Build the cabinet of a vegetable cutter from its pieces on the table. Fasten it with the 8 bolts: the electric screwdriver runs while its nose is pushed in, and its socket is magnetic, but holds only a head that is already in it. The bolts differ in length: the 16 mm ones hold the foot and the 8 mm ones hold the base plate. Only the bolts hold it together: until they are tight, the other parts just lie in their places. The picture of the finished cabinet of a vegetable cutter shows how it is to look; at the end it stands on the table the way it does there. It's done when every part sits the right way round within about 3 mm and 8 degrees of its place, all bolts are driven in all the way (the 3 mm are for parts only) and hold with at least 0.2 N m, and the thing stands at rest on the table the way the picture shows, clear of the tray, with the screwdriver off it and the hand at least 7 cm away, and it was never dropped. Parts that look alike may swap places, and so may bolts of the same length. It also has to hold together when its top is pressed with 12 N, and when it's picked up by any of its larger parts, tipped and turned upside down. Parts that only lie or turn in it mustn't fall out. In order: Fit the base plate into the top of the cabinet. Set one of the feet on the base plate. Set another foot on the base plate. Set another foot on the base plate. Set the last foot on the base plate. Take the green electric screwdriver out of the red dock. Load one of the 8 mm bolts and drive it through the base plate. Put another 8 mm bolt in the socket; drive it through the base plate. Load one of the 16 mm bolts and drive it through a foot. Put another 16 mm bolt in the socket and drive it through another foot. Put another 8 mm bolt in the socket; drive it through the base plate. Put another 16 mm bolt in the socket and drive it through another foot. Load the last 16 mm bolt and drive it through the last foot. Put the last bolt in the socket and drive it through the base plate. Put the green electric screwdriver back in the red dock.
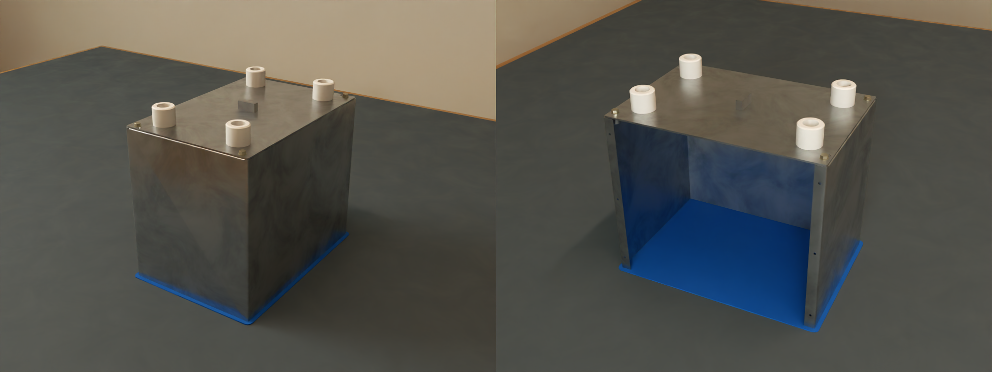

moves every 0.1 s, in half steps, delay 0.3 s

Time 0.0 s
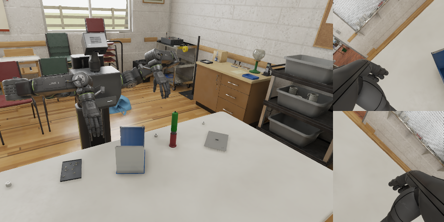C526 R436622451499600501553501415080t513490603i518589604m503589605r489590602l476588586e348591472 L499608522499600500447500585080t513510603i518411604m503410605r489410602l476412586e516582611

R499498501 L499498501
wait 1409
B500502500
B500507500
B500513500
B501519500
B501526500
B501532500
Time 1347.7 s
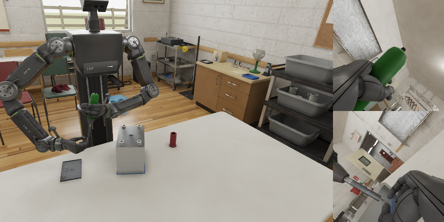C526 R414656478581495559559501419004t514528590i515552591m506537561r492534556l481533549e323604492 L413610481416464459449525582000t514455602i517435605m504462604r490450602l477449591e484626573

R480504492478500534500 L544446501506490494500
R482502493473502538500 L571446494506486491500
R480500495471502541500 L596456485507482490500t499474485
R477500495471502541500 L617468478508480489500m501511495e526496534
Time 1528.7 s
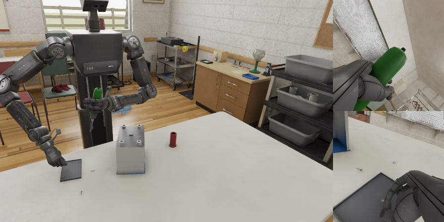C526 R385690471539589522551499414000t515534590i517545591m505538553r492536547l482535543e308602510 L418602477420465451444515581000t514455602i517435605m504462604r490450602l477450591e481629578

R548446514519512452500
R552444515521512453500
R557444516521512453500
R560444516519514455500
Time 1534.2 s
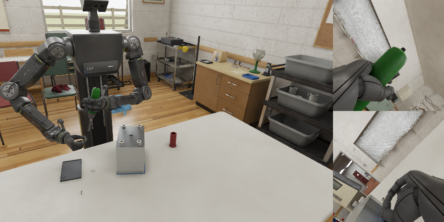C526 R414657477598500521521506402000t516534590i516544591m505538553r492536547l482535543e314612515 L417603476426466443436513576000t514455602i517435605m504462604r490450602l477450591e472632580

hold
hold
hold
R500496503
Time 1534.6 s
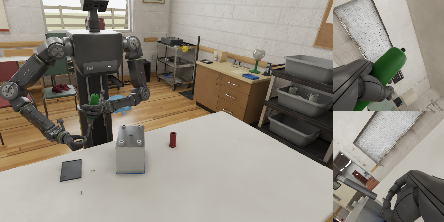C526 R414657477598500521521506402000t516534590i516544591m505538553r492536547l482535543e314611515 L415609475428467439432512573000t514455602i517435605m504462604r490450602l477450591e470633580

hold
R500498503
hold
hold
hold
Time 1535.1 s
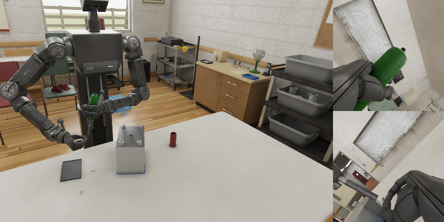C526 R414656477598500521521506402000t516534590i516544591m505538553r492536547l482535543e314611515 L415609475428467439432512573000t514455602i517435605m504462604r490450602l477450591e469633580

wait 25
R501498504500502500500e502506510
R501498504497504500500
R501498504494508503500
R501498504490510504500
R501496504489514506500t499505496
R501494504487514507500
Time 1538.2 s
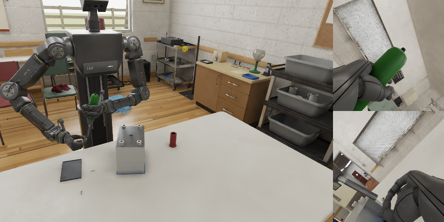C526 R414657477598500520520506402000t516534590i516544591m505538553r492536547l482535543e314612516 L415609475428467439432512573000t514455602i517435605m504462604r490450602l477450591e470633580

R503496506487516507500
R503496506487516507500
R500498506487514507500
R500498506490512507500t501505497
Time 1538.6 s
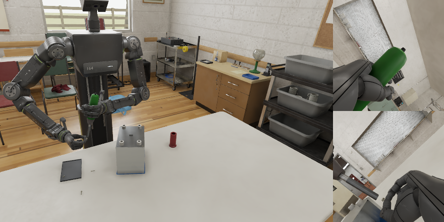C526 R414656477599504513513501401000t516534590i516544591m505538553r492536547l482535543e314614521 L415609475428467439432512573000t514455602i517435605m504462604r490450602l477450591e470633580

hold
R503496503497500503500
R503494503500494500500
R503492503503492500500
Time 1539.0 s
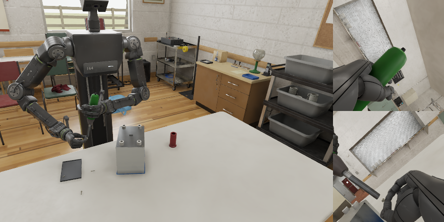C526 R414656477599509506506495400000t515534590i516545591m505538553r492536547l482535543e315617528 L415609475428467439432512573000t514455602i517435605m504462604r490450602l477450591e470633580

R501492501503492500500
R501492501501490501500
R503490503501490501500
R503492503501490501500
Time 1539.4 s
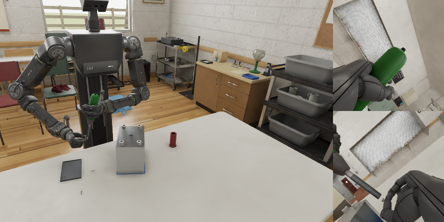C526 R415656478599510506507494400000t515534590i516545591m505538553r492536547l482535543e314616528 L415609475428467439432512573000t514455602i517435605m504462604r490450602l477450591e470633580

R501492504
R500494503499500499500
R501496504499504499500
R501498504500502500500
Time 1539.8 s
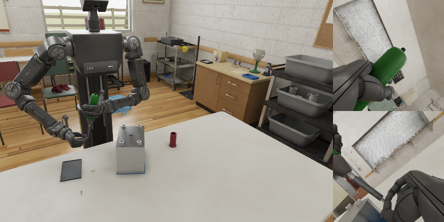C526 R415655478599511511512495401000t515534590i516545591m505538553r492536547l482535543e313614524 L415609475428467439432512573000t514455602i517435605m504462604r490450602l477450591e469633580

hold
hold
hold
hold
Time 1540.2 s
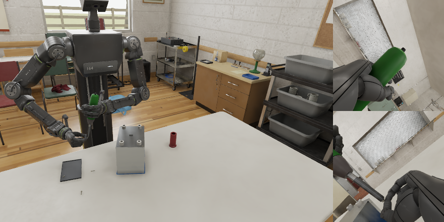C526 R415654478599510511512495401000t515534590i516545591m505538553r492536547l482535543e313614524 L415609475428467439432512573000t514455602i517435605m504462604r490450602l477450591e469633580

R500498503
hold
hold
hold
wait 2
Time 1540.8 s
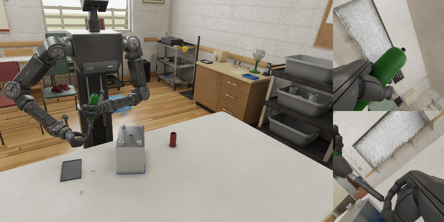C526 R415654478599511511512495401000t515534590i516545591m505538553r492536547l482535543e313614524 L415609475428467439432512573000t514455602i517435605m504462604r490450602l477450591e469633580

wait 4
Rt502505497
hold
hold
hold
R500496503
R501494504
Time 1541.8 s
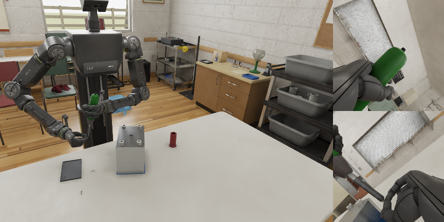C526 R415654478599511511512495401000t515534590i516545591m505538553r492536547l482535543e313614524 L415609475428467439432512573000t514455602i517435605m504462604r490450602l477450591e469633580

R503494503
hold
R501496501
hold
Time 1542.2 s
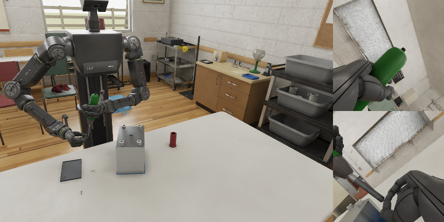C526 R415654478599511511512495401000t516534590i516544591m505538553r492536547l482535543e313614524 L415609475428467439432512573000t514455602i517435605m504462604r490450602l477450591e470633580

hold
hold
L500498503
hold
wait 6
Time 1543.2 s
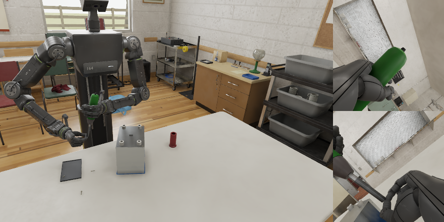C526 R415654478599511511512495401000t516534590i516544591m505538553r492536547l482535543e313614524 L415609475428467439432512573000t514455602i517435605m504462604r490450602l477450591e469633580

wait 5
R500498503
R500500503
R497502503
R497506503
R497506503
R499508501t500505497
R499506501
R500506503
R499504504t499504499i500496498
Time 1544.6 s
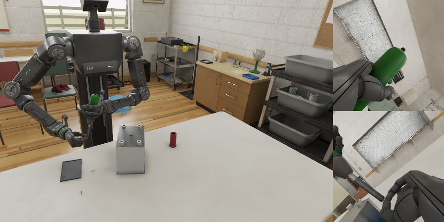C526 R415654478599511511512495401000t517534590i516545591m505538553r492536547l482535543e313614524 L415609475428467439432511573000t514455602i517435605m504462604r490450602l477450591e469633580

hold
R500498503
Rt500504498i501495497
hold
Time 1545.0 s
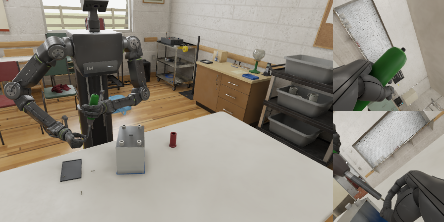C526 R415656478599511511512495401000t516535589i516544591m505538553r492536547l482535543e313614523 L415609475428467439432512573000t514455602i517435605m504462604r490450602l477450591e469633580

hold
hold
hold
hold
hold
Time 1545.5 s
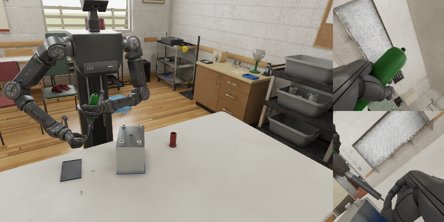C526 R415656478599511511512495401000t515536590i516544591m505538553r492536547l482535543e313614523 L415609475428467439432512573000t514455602i517435605m504462604r490450602l477450591e469633580

hold
hold
hold
hold
hold
hold
Lt499474485
Lm501512493
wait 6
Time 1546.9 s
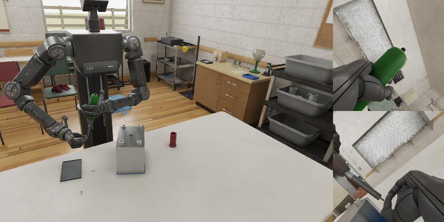C526 R415656478599511511512495401000t515536590i516544591m505538553r492536547l482535543e313614523 L415609475428467439432512573000t513455602i517435605m504462604r490450602l477450591e469633580

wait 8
Lm501511494
hold
hold
hold
hold
hold
hold
hold
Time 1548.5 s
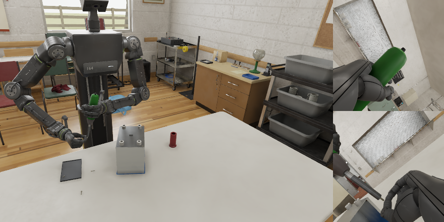C526 R415656478599511511512495401000t515536590i516544591m505538553r492536547l482535543e313614523 L415609475428467439432512573000t513455602i517435605m504462604r490450602l477450591e469633580

hold
hold
hold
hold
hold
hold
Lm501511495
hold
hold
Lt500475486
Lm501512493
hold
hold
Lm501511494
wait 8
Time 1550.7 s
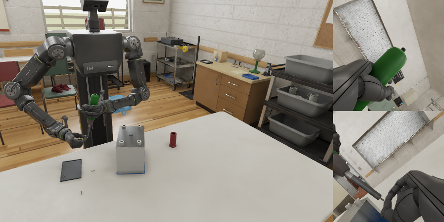C526 R415656478599511511512495401000t515536590i516544591m505538553r492536547l482535543e313614523 L415609475428467439432512573000t514455602i517435605m504462604r490450602l477450591e469633580

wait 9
Lm501511495
hold
hold
hold
hold
hold
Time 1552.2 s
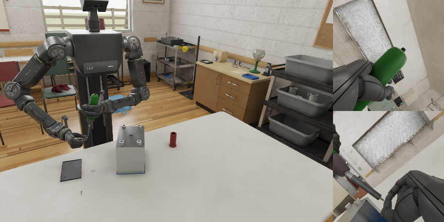C526 R415656478599511511512495401000t515536590i516544591m505538553r492536547l482535543e313614523 L415609475428467439432512573000t514455602i517435605m504461605r490450602l477450591e469633580

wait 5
L500496503
R497498503t500500499i501499499m500500502r500499501l500500501 L501494504m501512493
R493500501t499495500i499504500m500499506r500499505l501498505 L506488506
R482504499t499492501i499507500r500497506l500499505 L516478513501500496500
R470510493t499496501i499504500m500500505r500499507l500499503 L530468524501500493500m501511494
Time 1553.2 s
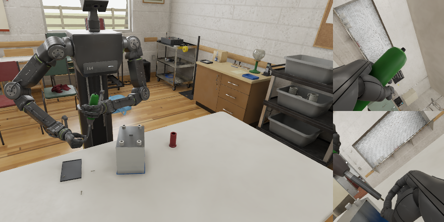C526 R415656478599511511512495401000t515536590i516544591m505538553r492536547l482535543e313614523 L415609475428467439432512573000t514455602i517435605m504461605r490450602l477450591e469633580

R457514478499500501500t500493501i499507501m500500502l500500501 L554460539501500490500
R454516461499498504500t500489500i499511500m500500502l500499503 L577460553501500487500
R461516442496496510500t499485501i498515500m500500502 L598468566503500486500e577484573
R473514434493492518500t498483502i498517501m500500503 L608478573503500486500
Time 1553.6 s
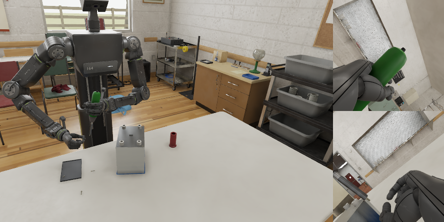C526 R412656477599511511512495401000t514530590i515549591m506537559r492533553l482534547e312613522 L417606476428468438432512573000t514455602i517435605m504462604r490450602l477450591e470633583

R487510436490488527500t498484507i498518508 L615486577501500487500
R497506446488484535500t499484511i499516513 L615492580503500489500e591452595
R500506455486484543500t500488510i500510510 L614498581503500489500e593438597
R502504460485482544500i500504504 L611506584503500489500
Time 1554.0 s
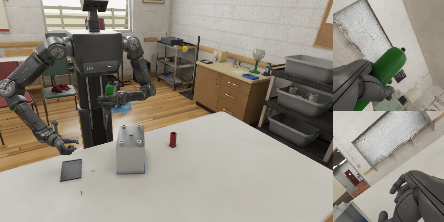C526 R405660467598517514515494401026t513513592i513567593m506537562r492534555l482533550e311609515 L434601487426476438433516573000t514455602i517435605m504462604r490450602l477450591e480632594

R502504463485482544500 L610512582501502487500m501512494
R505506463485480544500t500499501 L605520578501502487500
R505510463485482544500 L590530566500502486500
R507512465485482544500 L568540553501502487500m501511494
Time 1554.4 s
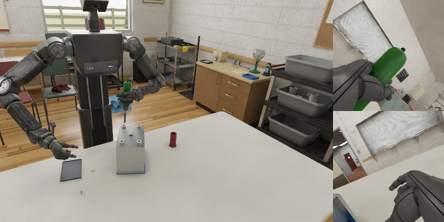C526 R405662460589540521527491404047t513499603i512580604m506537563r492534555l482533550e311603506 L452602500425482437434519573000t514455602i517435605m504462604r490450602l477450591e495622610

R505514466485482544500 L544542535
R505514466485480544500 L524536521501500493500
R505518466485480544500 L510526510
R504520467485480544500 L503514506
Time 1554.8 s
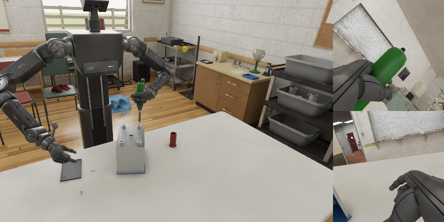C526 R406664454576559525538491408048t513498604i512580604m506537563r492534555l482533550e313597497 L466607510423487437436523573000t514455602i517436605m504462604r490450602l477450591e511605620

R504522470485482544500 L500506503
R505524474485482544500
R505528477485482544500
R507532479485480547500
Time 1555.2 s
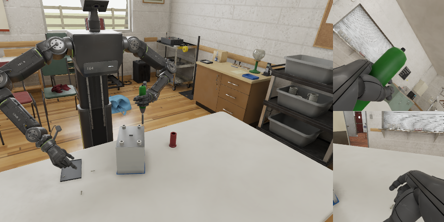C526 R406669448554580527551495414048t513498604i512580604m506537563r492534555l482533550e319590486 L469612512423489437437524573000t514455602i517436605m504462604r490450602l477450591e512602622

R507534482485480547500
R508538483485480547500
R506542486483480545500
R506544489485482544500
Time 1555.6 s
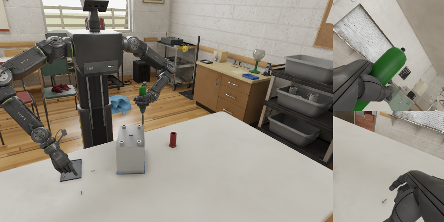C526 R407675444530592524560502420048t513498604i512580604m506537563r492534555l482533550e329583476 L469612512423489437437524573000t514455602i517436605m504462604r490450602l477450591e512602621

R506544494486482540500
R506542497489486534500e571510485
R503534500492490526500
R501524501494494517500
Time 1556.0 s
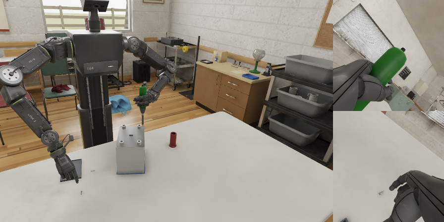C526 R407681441506598519566510426048t513498604i512580604m506537563r492534555l482533550e343579469 L469612512423489437437524574000t514455602i517436605m504462604r490450602l477450591e512602622

R500514503e514514503
R499508504497498503500
hold
hold
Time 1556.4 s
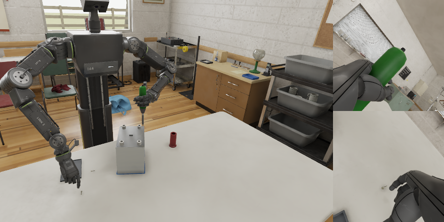C526 R407687440489598514569517430048t513498604i512580604m506537563r492534555l482533550e353580467 L469612512423489437437524574000t514455602i517436605m504462604r490450602l477450591e512602622

R499500501500500500500
hold
hold
hold
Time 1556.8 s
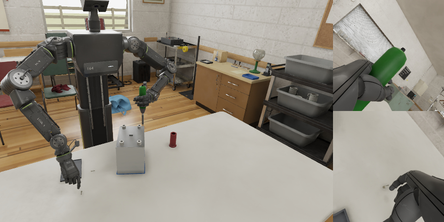C526 R407688441488598513569518430048t513498604i512580604m506537563r492534555l482533550e352582468 L469612512423489437437524574000t514455602i517436605m504462604r490450602l477450591e512602622

Lm501511495
hold
hold
hold
hold
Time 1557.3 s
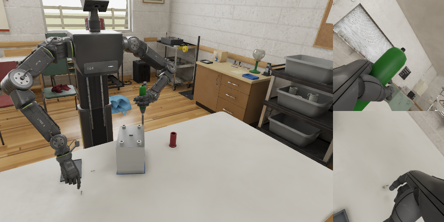C526 R407689440487598513569518430048t513498604i512580604m506537563r492534555l482533550e353582468 L469612512423489437437524574000t514455602i517436605m504462604r490450602l477450591e512602622

hold
hold
hold
hold
hold
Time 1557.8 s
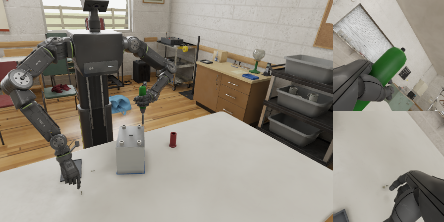C526 R407689440487598513569518430048t513498604i512580604m506537563r492534555l482533550e353582468 L469612512423489437437524574000t514455602i517436605m504461605r490450602l477450591e512602622

hold
hold
Lm501512493
hold
hold
Lm501511494
Lm501510495
hold
Lm501511494
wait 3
Lm501510495
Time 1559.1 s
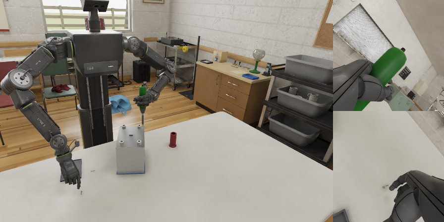C526 R407689440487598513569518430048t513498604i512580604m506537563r492534555l482533550e353582468 L469612512423489437437524574000t514455602i517436605m504462604r490450602l477450591e512602622

L499498501
hold
L499500499m501511494
L497502497
hold
L499504499m501510495
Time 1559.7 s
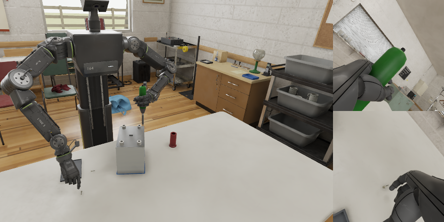C526 R407689440487598513569518430048t513498604i512580604m506537563r492534555l482533550e353582468 L469612512423489437437524574000t514455602i517436605m503462604r490450602l477450591e512602622

L500504503
L500506503
Lm501511494
L497502503
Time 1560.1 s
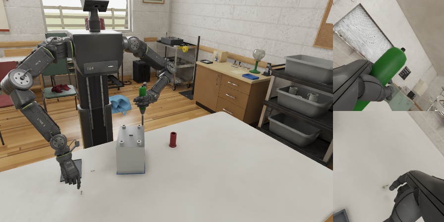C526 R407689440487598513569518430048t513498604i512580604m506537563r492534555l482533550e353582468 L469613511423489437437524574000t514455602i517436605m504462604r490450602l477450591e512603621

hold
Lm501510495
hold
hold
